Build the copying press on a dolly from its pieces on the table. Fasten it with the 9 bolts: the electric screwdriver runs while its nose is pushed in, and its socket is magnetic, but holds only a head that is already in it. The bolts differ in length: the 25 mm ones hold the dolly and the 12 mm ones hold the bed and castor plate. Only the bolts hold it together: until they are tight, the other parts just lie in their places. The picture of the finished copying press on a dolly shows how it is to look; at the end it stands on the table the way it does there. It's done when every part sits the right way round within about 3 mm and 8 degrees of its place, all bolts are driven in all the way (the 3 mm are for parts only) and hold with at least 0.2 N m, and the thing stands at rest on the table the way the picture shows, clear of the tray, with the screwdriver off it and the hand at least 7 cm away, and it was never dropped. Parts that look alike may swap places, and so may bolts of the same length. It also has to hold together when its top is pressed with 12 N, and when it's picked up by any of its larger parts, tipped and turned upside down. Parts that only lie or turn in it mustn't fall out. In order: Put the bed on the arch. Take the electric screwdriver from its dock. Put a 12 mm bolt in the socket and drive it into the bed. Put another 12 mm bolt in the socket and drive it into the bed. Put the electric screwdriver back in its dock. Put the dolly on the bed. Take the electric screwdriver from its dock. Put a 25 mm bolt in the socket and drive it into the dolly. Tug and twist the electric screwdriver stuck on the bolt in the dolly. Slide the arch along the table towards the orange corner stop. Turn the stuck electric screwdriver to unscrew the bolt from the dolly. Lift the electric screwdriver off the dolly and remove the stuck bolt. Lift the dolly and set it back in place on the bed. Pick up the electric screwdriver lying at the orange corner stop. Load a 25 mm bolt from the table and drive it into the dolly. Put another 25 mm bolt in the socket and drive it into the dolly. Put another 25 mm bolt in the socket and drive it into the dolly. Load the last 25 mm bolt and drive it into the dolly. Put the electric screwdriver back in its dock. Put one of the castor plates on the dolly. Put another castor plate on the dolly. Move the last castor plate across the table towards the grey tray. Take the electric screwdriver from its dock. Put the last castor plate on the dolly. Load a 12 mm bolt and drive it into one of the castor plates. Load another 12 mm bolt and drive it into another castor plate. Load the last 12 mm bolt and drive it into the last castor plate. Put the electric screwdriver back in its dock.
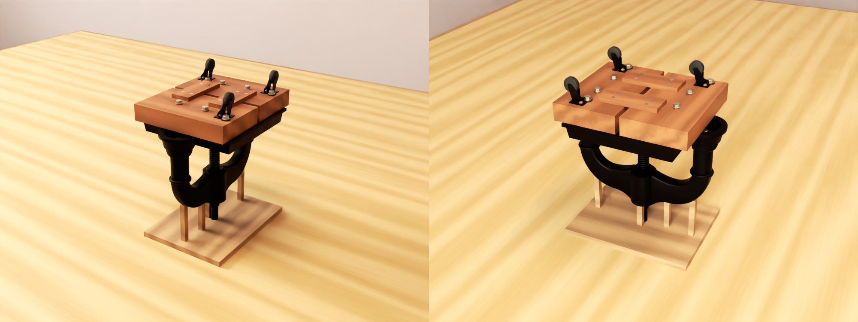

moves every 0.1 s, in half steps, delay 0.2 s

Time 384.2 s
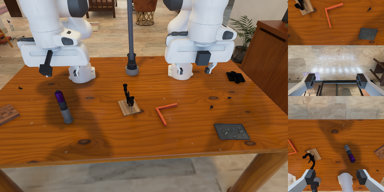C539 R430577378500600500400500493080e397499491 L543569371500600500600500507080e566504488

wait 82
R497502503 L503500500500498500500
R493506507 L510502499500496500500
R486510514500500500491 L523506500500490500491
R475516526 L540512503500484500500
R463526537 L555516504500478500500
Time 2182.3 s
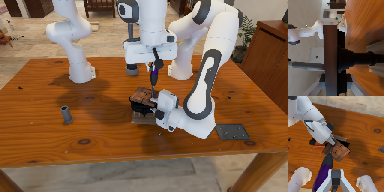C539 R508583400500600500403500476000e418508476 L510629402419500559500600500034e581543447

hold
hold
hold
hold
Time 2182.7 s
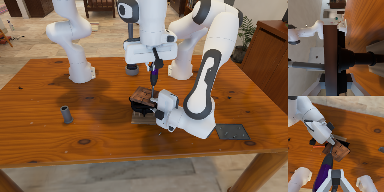C539 R508583400500600500403500476000e418508476 L510629402419500559500600500034e581543447

hold
hold
hold
hold
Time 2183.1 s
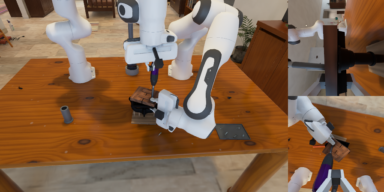C539 R508583400500600500403500476000e418508476 L510629402419500559500600500034e581543447

hold
hold
hold
hold
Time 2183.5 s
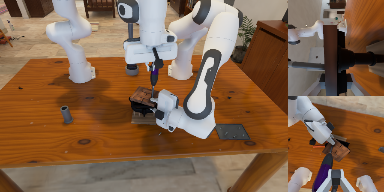C539 R508583400500600500403500476000e418508476 L510629402419500559500600500034e581543447

hold
hold
hold
hold
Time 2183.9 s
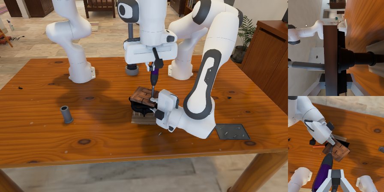C539 R508583400500600500403500476000e418508476 L510629402419500559500600500034e581543447

hold
hold
hold
hold
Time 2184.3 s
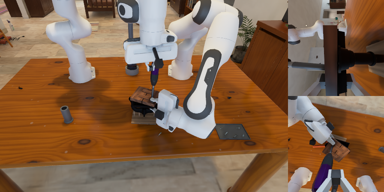C539 R508583400500600500403500476000e418508476 L510629402419500559500600500034e581543447

hold
hold
hold
hold
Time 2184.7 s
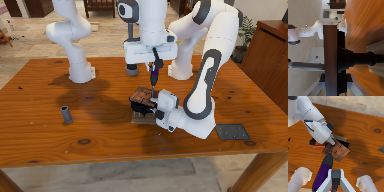C539 R508583400500600500403500476000e418508476 L510629402419500559500600500034e581543447

hold
hold
hold
hold
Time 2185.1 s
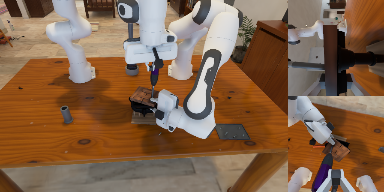C539 R508583400500600500403500476000e418508476 L510629402419500559500600500034e581543447

hold
hold
hold
hold
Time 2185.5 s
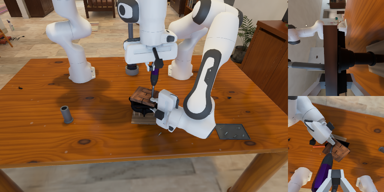C539 R508583400500600500403500476000e418508476 L510629402419500559500600500034e581543447

hold
hold
hold
hold
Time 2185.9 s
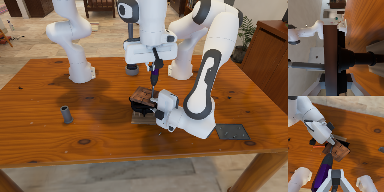C539 R508583400500600500403500476000e418508476 L510629402419500559500600500034e581543447

hold
hold
hold
hold
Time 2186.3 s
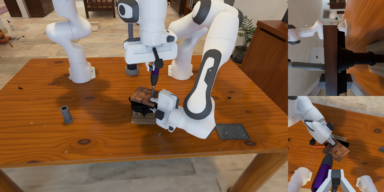C539 R508583400500600500403500476000e418508476 L510629402419500559500600500034e581543447

hold
hold
L501504501499500499518
L500502500
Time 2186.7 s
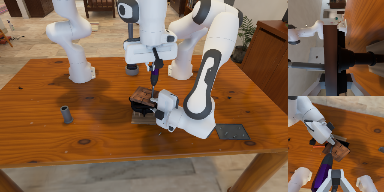C539 R508583400500600500403500476000e418508476 L510629402419500559500600500034e581543447

hold
hold
L501498499
L504498499
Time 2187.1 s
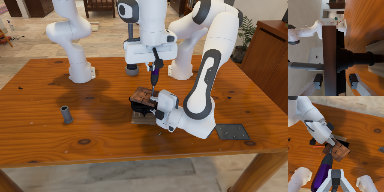C539 R508583400500600500403500476000e418508476 L510630402419500559500600500052e581543447

R500498500 L508498494
R506490497 L514500489
R510482496 L521500484
R516486496 L527498481
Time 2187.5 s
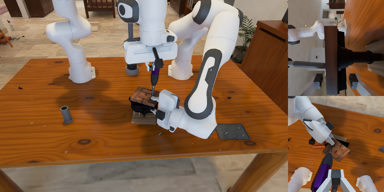C539 R508583399500600500403500476000e418508476 L511629401419501559500600499052e582543447

R517494497 L530494479
R516500498 L530490479
R514500500 L527486481
R516500501 L521486487
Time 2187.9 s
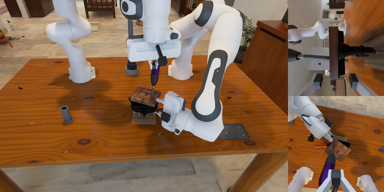C539 R512580399500600500403500476000e419510475 L517629397419501559500600499052e584545446

R516502504 L515490490501500499488
R514502506 L507496493514500491500
R514500506 L500498497528500480500
R513500507 L499500501546500467500
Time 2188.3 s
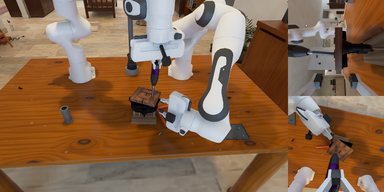C539 R515581399500600500403500476000e421511473 L521626394419501559502600501052e585545446

R513502510 L500498500559500457500
R511502511 L500502500566500453500
R510500513 L499500499566500453500
R509498514 L500500500566500453500
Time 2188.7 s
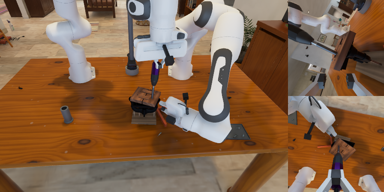C539 R518581401500600500403500476000e422512473 L521626394419500559528589537040e583545446

R507498516 L500500500565500452500
L500500500566502453500
R500500503 L500500500565502454500
L500502500555500461500
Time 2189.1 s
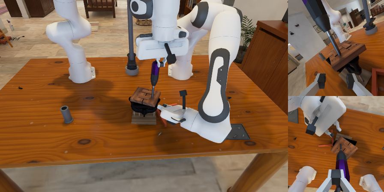C539 R519581404500600500403500476000e423511474 L521626394419501559553544572040e580544446

L500500500539500471500
L500496500520500486500
L500490500
L500492500500500500500
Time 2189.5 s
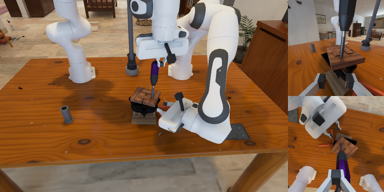C539 R519581404500600500403500476000e423511474 L521626393419500559559500581040e578544446

Le524502501
Le540506503
Le542508503
R500500500 L500496500499500501490e534504505
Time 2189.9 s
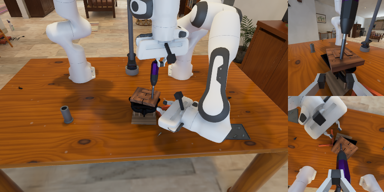C539 R519581404500600500403500476000e423511474 L521625394419500559559499581040e580544446

L503482500
L501468499
L497456500
L499454501
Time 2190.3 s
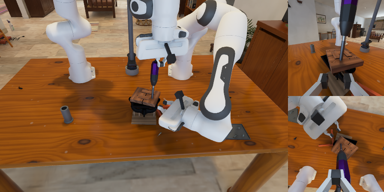C539 R519581404500600500403500476000e423511474 L521622394420500559559500580030e586544447

L497458503499506499500
L494466506496512499500
L490478510494520500500
L489486511493526499500
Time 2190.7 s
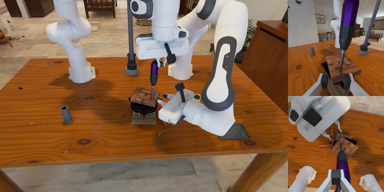C539 R519581404500600500403500476000e423511474 L521613394422501563563501578030e585538450

L487494516493530499500
L487494516492532500500
L487498516490534499500
L487498516490534499500
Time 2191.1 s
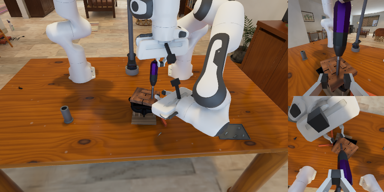C539 R519581404500600500403500476000e423511474 L518610397437506577577504563030e581541448

L489498514493530499500
L490500513494524500500
L492498509494516500500
L494498506497510500500
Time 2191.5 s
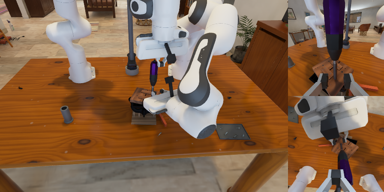C539 R519581404500600500403500476000e423511474 L516610400453511588588506546030e577544446

hold
hold
L501500499
hold
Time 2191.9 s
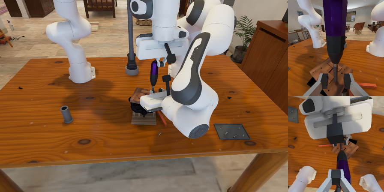C539 R519581404500600500403500476000e423511474 L515610401459513590591507540030e575545445

hold
hold
hold
hold
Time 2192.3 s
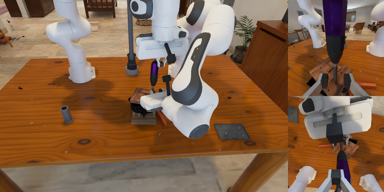C539 R519581404500600500403500476000e423511474 L515610401459513590591507540030e575545445

hold
hold
hold
hold
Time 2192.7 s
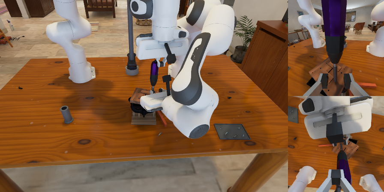C539 R519581404500600500403500476000e423511474 L515610401459513590591507540030e575545445

hold
hold
hold
hold
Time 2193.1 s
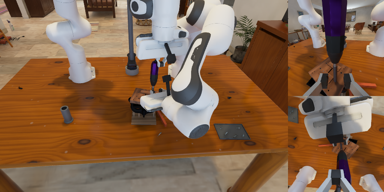C539 R519581404500600500403500476000e423511474 L515610401459513590591507540030e575545445

hold
hold
hold
hold
